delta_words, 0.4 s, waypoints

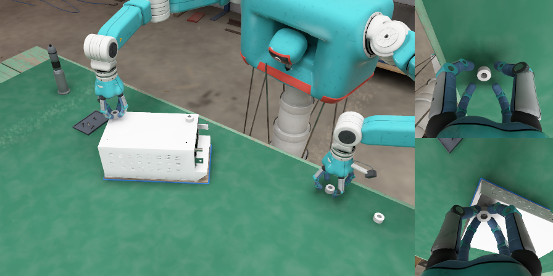R -281 696 914, 1 100 0, 91 -1 -42, 20, tips 0 -16 123, 17 0 123, 0 17 123, -17 0 123. L 358 824 733, 0 100 1, 10 1 -100, 50, tips 0 32 123, 31 0 123, 0 -31 123, -32 0 123. Base. Camera 848, 0 66 75, 100 0 0

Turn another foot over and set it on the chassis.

R down 6 tipaway 0 close 15t500510495i488498494m500486493r513498494 L down 9 near 1 close 1t500500500i500500500m500500500r500500500 B500500500
